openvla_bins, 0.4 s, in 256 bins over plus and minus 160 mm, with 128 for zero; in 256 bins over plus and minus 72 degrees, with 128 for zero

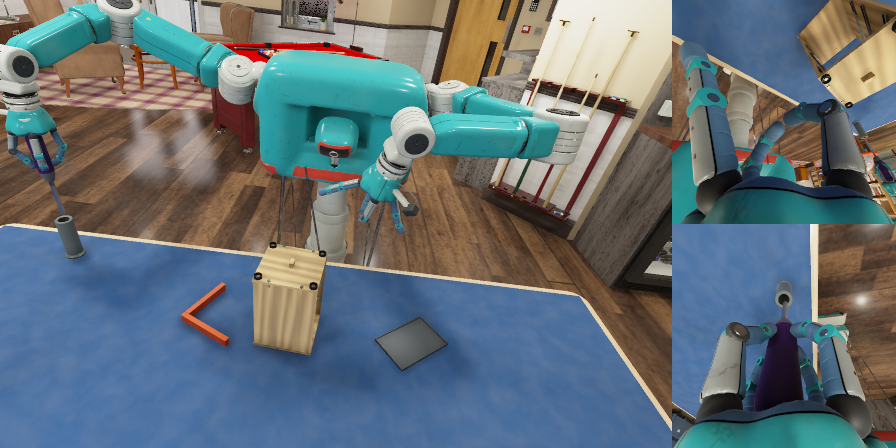R -675 -143 857, -11 83 54, 84 -21 50, 25, tips 0 -20 123, 18 0 123, 0 18 122, -19 0 123. L 55 -19 788, -37 66 66, -20 64 -74, 4, tips 0 9 111, 90 0 114, 0 -9 111, -97 0 108. Base. Camera 695, 11 -83 -55

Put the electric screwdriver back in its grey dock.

127 139 135 127 128 128 20 128 128 128 128 128 128 128 128 128 128 128 128 128 128 128 128 128 128 8 128 128 128 128 128 128 128 128 128 128 128 128 128 128 128
